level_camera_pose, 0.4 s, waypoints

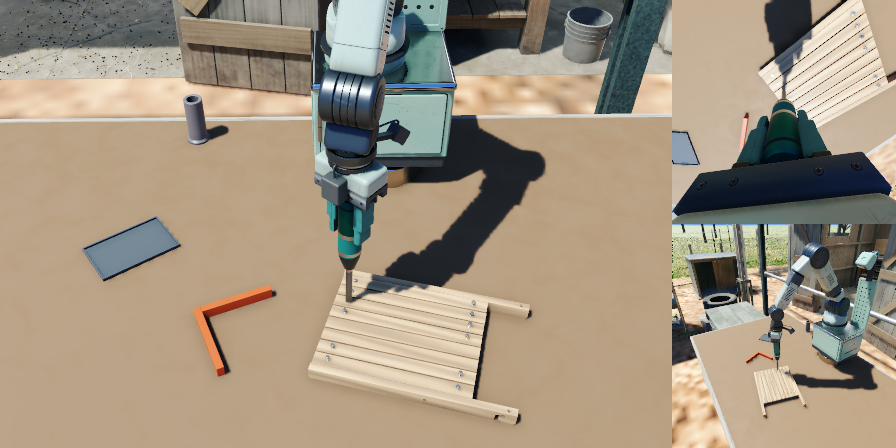R 17 728 798, 0 100 0, 76 0 -65, 37. Camera 915, 0 67 74, 100 0 0
R504682449500600500576500435037

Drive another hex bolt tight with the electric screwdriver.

R504683450499600500576500435000
